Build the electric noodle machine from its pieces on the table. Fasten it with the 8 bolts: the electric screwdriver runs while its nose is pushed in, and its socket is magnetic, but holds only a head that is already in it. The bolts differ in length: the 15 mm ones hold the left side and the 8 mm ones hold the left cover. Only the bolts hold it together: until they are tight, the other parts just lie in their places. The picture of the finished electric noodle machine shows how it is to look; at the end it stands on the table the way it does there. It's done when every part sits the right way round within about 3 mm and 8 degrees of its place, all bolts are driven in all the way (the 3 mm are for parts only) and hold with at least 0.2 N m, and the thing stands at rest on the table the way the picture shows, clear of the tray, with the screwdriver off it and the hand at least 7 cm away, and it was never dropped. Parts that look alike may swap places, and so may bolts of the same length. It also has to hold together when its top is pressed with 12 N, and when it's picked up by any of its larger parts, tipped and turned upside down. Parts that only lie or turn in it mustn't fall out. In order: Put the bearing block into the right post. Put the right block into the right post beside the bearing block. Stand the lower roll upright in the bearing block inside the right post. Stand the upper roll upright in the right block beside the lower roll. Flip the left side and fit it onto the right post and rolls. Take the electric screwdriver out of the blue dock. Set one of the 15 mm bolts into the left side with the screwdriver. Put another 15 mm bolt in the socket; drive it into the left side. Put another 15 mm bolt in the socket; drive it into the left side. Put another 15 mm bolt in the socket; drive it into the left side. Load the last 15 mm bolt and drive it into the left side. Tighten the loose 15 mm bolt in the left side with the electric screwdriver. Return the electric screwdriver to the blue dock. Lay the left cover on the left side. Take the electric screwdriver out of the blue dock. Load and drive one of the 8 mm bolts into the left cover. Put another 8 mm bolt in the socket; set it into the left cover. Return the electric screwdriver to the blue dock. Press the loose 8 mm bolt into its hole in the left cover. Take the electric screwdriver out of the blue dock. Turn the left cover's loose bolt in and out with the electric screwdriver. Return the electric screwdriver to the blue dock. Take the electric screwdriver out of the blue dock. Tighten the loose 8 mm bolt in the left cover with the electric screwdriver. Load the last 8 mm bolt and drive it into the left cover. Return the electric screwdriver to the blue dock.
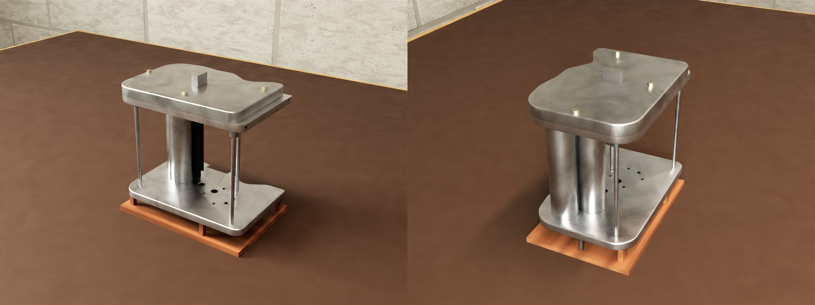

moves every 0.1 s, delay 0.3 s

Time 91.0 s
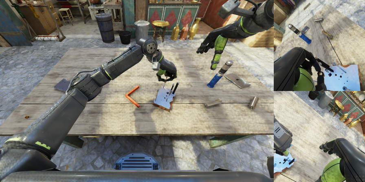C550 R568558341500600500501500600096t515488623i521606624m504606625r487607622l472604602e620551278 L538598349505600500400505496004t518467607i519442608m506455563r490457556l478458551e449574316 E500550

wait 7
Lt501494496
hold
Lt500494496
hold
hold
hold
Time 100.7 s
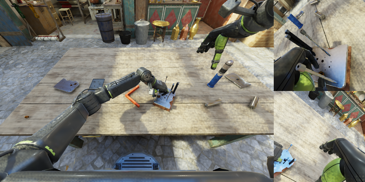C550 R571550337500600500501500600096t515488623i521606624m504606625r487607622l472604602e623543275 L539625346505600500401505486013t518473607i517433608m507456574r490459564l478461558e448584305 E500550

L501459499
L499457498
L498459498
L497463498
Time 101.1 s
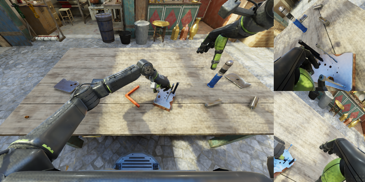C550 R568558341500600500501500600096t515488623i521606624m504606625r487607622l472604602e620550278 L537620350505600500401505486013t518473607i517433608m507456574r490460566l479461559e445585313 E500550

L498470498
L498479498
L499488499
hold
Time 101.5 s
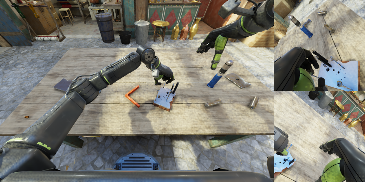C550 R568558341500600500501500600096t515488623i521606624m504606625r487607622l472604602e620550278 L536602350505600500401505486013t518473607i517433608m507456574r490460566l479461559e445576316 E500550

hold
hold
hold
hold
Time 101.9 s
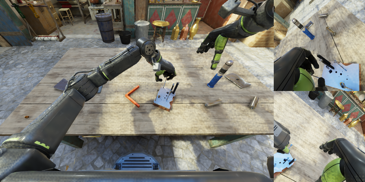C550 R568558341500600500501500600096t515488623i521606624m504606625r487607622l472604602e620550278 L536598350505600500401505486013t518473607i517433608m507456574r490460566l479461559e446574316 E500550

hold
hold
hold
hold
hold
L499498499
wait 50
B500501500
B497508500
L498499499 B493521500
B488535500
B484546500
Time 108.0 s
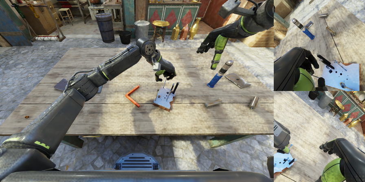C550 R568558341500600500501500600096t515488623i521606624m504606625r487607622l472604602e620550278 L536598350505600500401505486013t518473607i517433608m507456574r490460566l479461559e446574316 E500550

B481554499
B480557499
B481555499
B483549500
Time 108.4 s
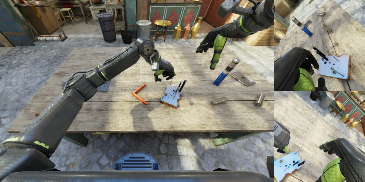C550 R567553339500600500500500600096t515488623i521606624m504606625r487607622l472604602e623545279 L535593348505600500401505485013t518473607i517433608m507456574r490460566l479461559e447569314 E500550

B486541500
B490529500
B495515500
hold
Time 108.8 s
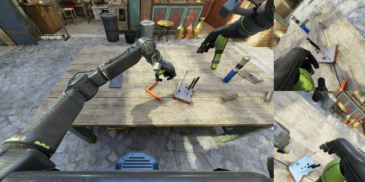C550 R567553338501600500500500600096t515488623i521606624m504606625r487607622l472604602e622546277 L535593346505600500401505485013t518473607i517433608m507456574r490460566l479461559e448570312 E500550

hold
hold
hold
hold
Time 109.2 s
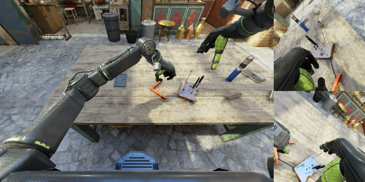C550 R572551337501600500500500600096t515488623i521606624m504606625r487607622l472604602e625544275 L540592346505600500401505485013t518473607i517433608m507456574r490460566l479461559e450568311 E500550

hold
hold
hold
hold
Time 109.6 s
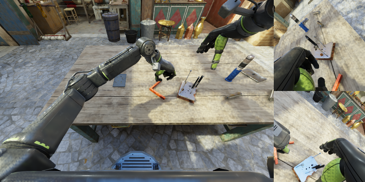C550 R570551336500600500500500600096t515488623i521606624m504606625r487607622l472604602e623544274 L538591345505600500401505485013t518473607i517433608m507456574r490460566l479461559e448568310 E500550

hold
hold
hold
hold
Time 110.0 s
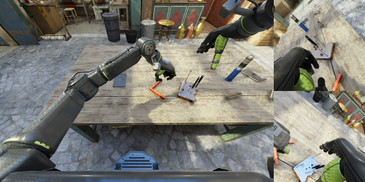C550 R571552337500600500500500600096t515488623i521606624m504606625r487607622l472604602e623544274 L538592345505600500401505485013t518473607i517433608m507456574r490460566l479461559e448568310 E500550

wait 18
L497499499t499502500i500498500
L491500498500499500500
L483501498500498500500
L473503497500497500500
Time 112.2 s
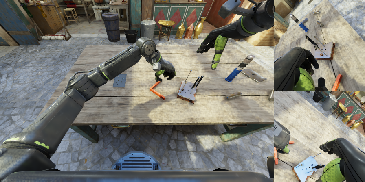C550 R571551336500600500500500600096t515488623i521606624m504606625r487607622l472604602e623544274 L538592345505600500401505485013t518473607i517433608m507456574r490460566l479461559e448568310 E500550

L464505497500496500500
L456507495500495500500
L452508493500495500500
L451509493500495500500
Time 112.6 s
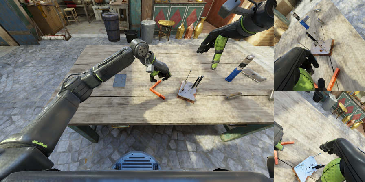C550 R570551337500600500500500600096t515488623i521606624m504606625r487607622l472604602e623544274 L528593344505600501402505481016t517475607i517431608m507456574r490460566l479461559e438571309 E500550

L451509494499495500500
L451510494499494500500
L449509494499494500500
L449508495500495500500e459501476
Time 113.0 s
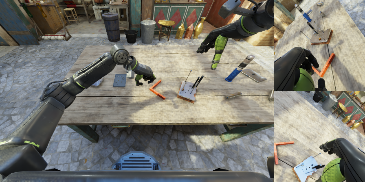C550 R571551336500600500500500600096t515488623i521606624m504606625r487607622l472604602e623544274 L510597342505600501404506474016t517475607i517431608m507456574r490460566l479461559e424575305 E500550

L449506495500495500500
L449506495500495500500
L449507494500495501500
L450507493499494500500
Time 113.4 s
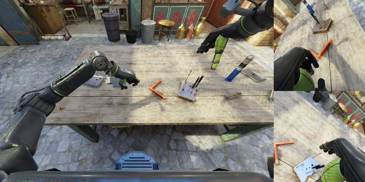C550 R571551337500600500500500600096t515488623i521606624m504606625r487607622l472604602e623544274 L489601340506600502406506466016t517475607i517431608m507456574r490460566l479461559e406578295 E500550

L450509493499494500500
L451511494500495500500
L452512495500495500500
L452511496500494500500
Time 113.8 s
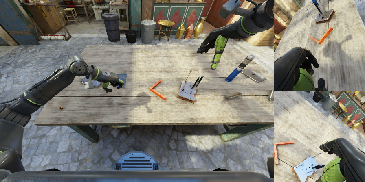C550 R571552337500600500500500600096t515488623i521606624m504606625r487607622l472604602e624544274 L467604338505600502409506458016t517475607i517431608m507456574r490460566l479461559e390578282 E500550

L452510496500494501500
L452508496500495501500
L451508496500495500500
L451509496500494500500
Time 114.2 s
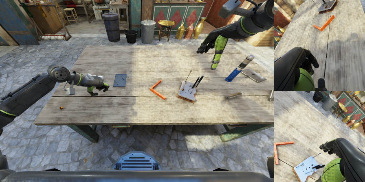C550 R571552337500600500500500600096t515488623i521606624m504606625r487607622l472604602e624544274 L446609336505600502413506451016t517475607i517431608m507456574r490460566l479461559e379575267 E500550

L451508496500494500500
L451507495500495500500
L451507494500495500500
L453508495500494500500
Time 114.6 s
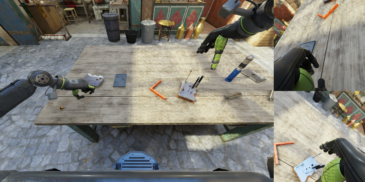C550 R571552337500600500500500600096t515488623i521606624m504606625r487607622l472604602e624544274 L425613335505600503417506444016t517475607i517431608m507456574r490460566l479461559e372568255 E500550

L453508496500494501500
L452507496500494501500
L454506496500495500500
L458505496500496500500
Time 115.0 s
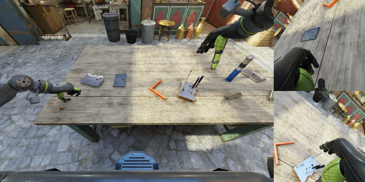C550 R571552337500600500500500600096t515488623i521606624m504606625r487607622l472604602e624544274 L404617333505600503422506437016t517475607i517431608m507456574r490460566l479461559e369562246 E500550

L467504496499496500500
L477502497500497501500
L487501497500498501500
L494500497
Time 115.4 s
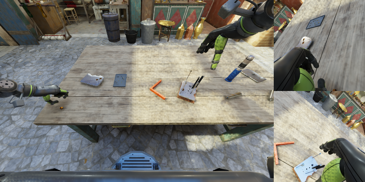C550 R571552337500600500500500600096t515488623i521606624m504606625r487607622l472604602e624544275 L385620332505600503427506432016t517475607i517431608m507456574r490460566l479461559e368558243 E500550

hold
L501499499
hold
hold
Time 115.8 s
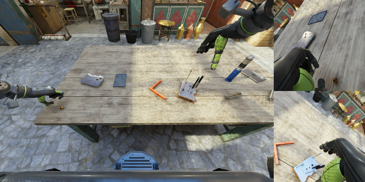C550 R571552337500600500500500600096t515488623i521606624m504606625r487607622l472604602e624544274 L380621331504600503429505430016t517475607i517431608m507456574r490460566l479461559e368558242 E500550

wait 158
L501499499501501500500t500507500i499492500
L501500498502503501500t499508500
L500501498503506502500
L500503497505510504500
L501506496508514506500
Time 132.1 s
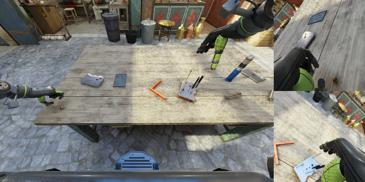C550 R571552337500600500500500600096t515488623i521606624m504606625r487607622l472604602e624544274 L380621331504600504428505430018t517476607i517430608m507456574r490460566l479461559e368558242 E500550

L502507495510517507500
L502507495512519507500
L502507495513520506500
L501508495513520505500
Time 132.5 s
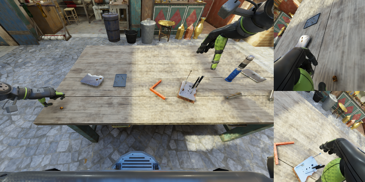C550 R571552337500600500500500600096t515488623i521606624m504606625r487607622l472604602e624544274 L380623330499599511419506442028t516483607i516423608m507456574r490460566l479461559e368557242 E500550

L500508495513520504500
L500507495513520504500
L500507495512518503500
L500506495510514502500e500502502
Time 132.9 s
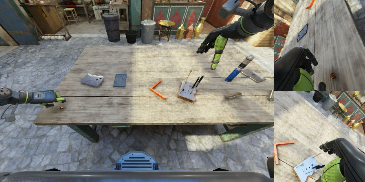C550 R571552337500600500500500600096t515488623i521606624m504606625r487607622l472604602e624544275 L380626329496595530405506468028t516483607i516423608m507456574r490460566l479461559e368557240 E500550

L500504497507510501500
L500501498505507501500
L501501499
hold
